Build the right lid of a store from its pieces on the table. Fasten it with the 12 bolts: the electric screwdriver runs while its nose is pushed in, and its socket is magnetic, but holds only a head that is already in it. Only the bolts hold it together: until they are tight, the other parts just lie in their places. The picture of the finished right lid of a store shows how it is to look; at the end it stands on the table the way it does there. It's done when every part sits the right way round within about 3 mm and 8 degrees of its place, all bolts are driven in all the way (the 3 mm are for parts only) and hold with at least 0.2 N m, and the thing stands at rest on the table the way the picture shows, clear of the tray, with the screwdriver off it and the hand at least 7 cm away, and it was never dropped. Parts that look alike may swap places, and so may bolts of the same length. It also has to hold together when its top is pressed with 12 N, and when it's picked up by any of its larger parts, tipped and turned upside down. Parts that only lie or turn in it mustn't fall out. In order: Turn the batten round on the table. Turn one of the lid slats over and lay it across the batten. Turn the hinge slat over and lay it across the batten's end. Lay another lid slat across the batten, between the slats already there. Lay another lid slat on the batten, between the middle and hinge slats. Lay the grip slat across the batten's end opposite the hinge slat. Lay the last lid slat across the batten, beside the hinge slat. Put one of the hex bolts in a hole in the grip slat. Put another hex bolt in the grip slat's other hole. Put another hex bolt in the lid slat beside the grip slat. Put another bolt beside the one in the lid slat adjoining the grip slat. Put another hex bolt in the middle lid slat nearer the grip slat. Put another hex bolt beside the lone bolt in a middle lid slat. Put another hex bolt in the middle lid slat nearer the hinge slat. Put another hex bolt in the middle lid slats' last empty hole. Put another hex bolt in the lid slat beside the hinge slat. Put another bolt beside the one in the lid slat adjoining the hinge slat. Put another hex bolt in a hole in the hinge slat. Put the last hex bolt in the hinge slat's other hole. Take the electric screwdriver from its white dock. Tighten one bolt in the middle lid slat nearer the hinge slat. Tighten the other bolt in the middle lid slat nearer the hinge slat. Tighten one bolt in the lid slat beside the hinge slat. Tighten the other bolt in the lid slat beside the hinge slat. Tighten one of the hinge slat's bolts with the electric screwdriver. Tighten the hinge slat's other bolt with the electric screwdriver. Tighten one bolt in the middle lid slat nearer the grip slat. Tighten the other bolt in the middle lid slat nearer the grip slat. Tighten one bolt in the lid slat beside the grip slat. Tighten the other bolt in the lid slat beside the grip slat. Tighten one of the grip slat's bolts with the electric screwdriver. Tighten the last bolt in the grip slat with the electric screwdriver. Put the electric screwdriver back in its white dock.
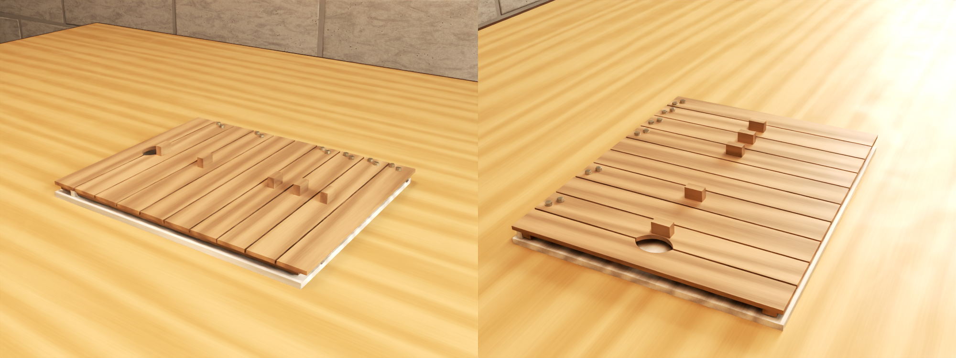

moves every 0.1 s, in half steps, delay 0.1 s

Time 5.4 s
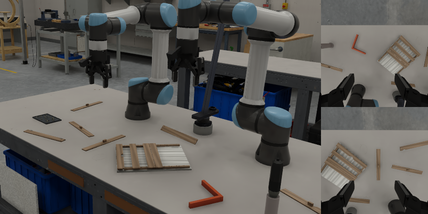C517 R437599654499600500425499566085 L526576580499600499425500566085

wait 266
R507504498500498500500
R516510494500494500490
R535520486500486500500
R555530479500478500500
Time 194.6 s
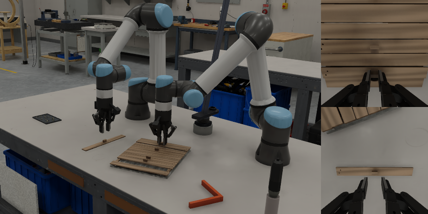C517 R441656670500600500436500423031 L509664655500600501407500538016

hold
L500502500
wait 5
L500500500501500498500
hold
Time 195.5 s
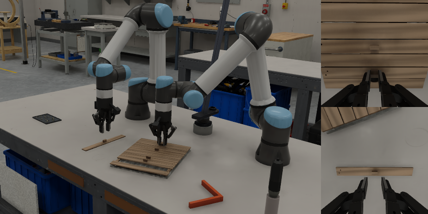C517 R441656670500600500436500423031 L509664655500600501407500537016

hold
L501502498
hold
L502500501
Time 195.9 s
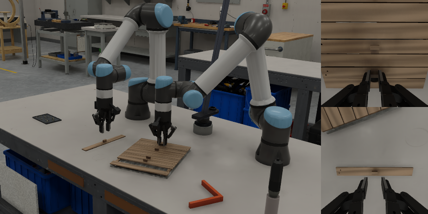C517 R441656670500600500436500423031 L509664654500600501407500537016

hold
hold
L500500500500502500500
hold
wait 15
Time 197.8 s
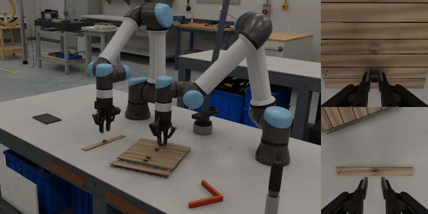C517 R441656670500600500436500423031 L509664654500600501407500538016

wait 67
L500500500500500500515
L500500500500500500511
hold
hold
R500502500
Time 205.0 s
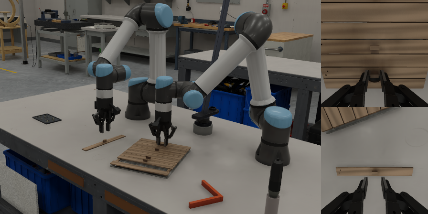C517 R441656670500600500436500423031 L509664654500600501407500538028

R500506500
R498512499
R498524499
R498534501
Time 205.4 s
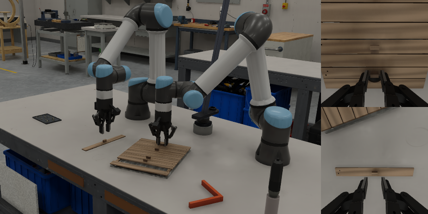C517 R441657670500600500436499423031 L509664654500600501407500538028

R499540502
R500536500
R502530501
R502520501
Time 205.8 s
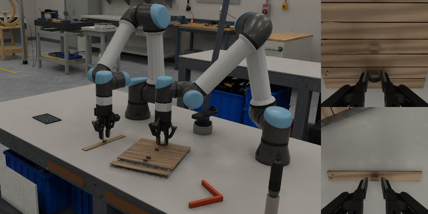C517 R440665670500600500436500423032 L509664654500600501407500538028

R500512500
R500506500
hold
hold
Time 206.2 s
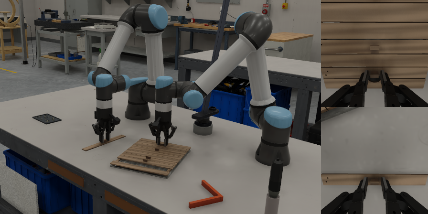C517 R441668670500600500436500423031 L509664654500600501407500538028

R500500500502502501468
hold
R500500500500500500500
hold
